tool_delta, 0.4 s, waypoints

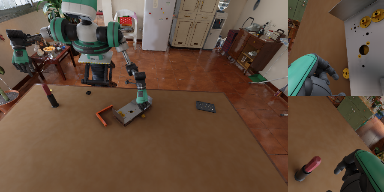R -669 496 703, 0 100 0, 37 0 -93, 23, tips 15 21 124, 15 74 125, 7 44 74, -10 40 66, -21 39 59. L 46 683 632, 37 93 8, 18 -16 97, 17, tips 15 -25 125, 15 -69 125, 6 -44 74, -10 -40 66, -21 -39 59. Base. Camera 1515, 5 68 74, 100 -7 0

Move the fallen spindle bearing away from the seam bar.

R500500500500500500499t500500500i499499500m500500500r500500500l500500501 L499482506517519535503t500503500i500497500m500500500r500500500l500500500 B500500500
